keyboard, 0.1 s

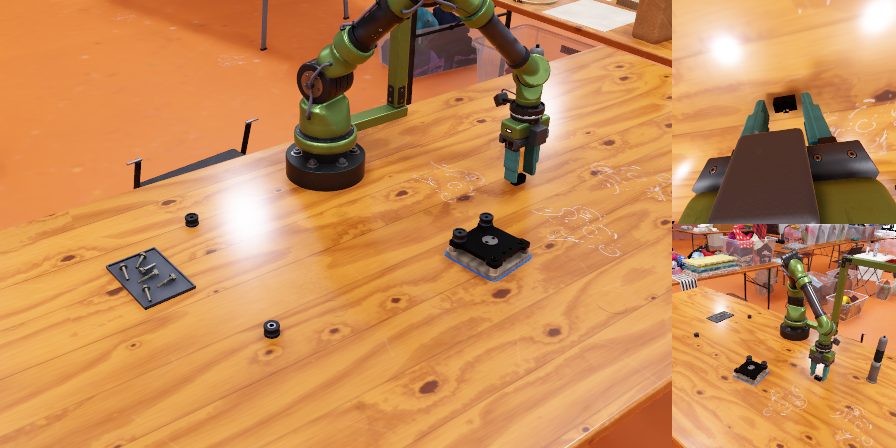R 394 788 1430, 4 100 -3, -81 1 -58, 45. Camera 815, 1 54 84, 100 -1 0

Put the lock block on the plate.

-
